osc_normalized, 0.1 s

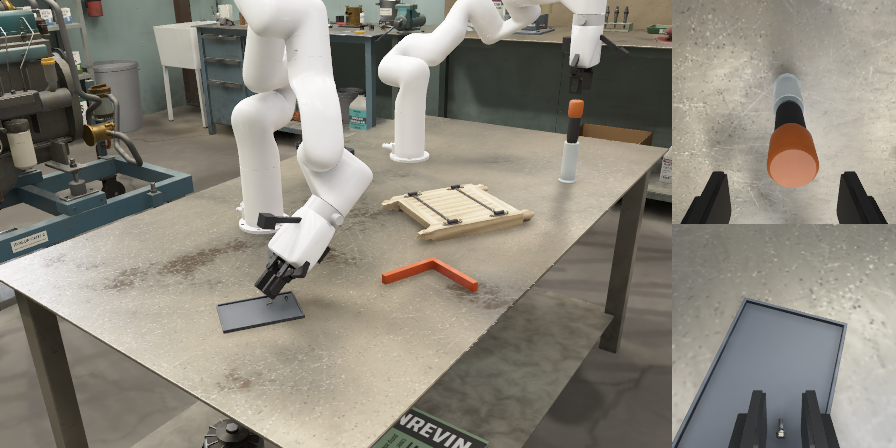R 345 -595 47, -21 -72 -66, -96 28 0, 20. L 556 384 271, 0 0 -100, -2 -100 0, 62. Camera 1088 -1303 596, -58 71 -39, 78 62 -3

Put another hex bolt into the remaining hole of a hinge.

[0.004, 0.011, 0.000, -0.074, 0.021, 0.000, 0.54, 0.000, 0.001, 0.000, 0.000, 0.000, 0.000, -0.39]
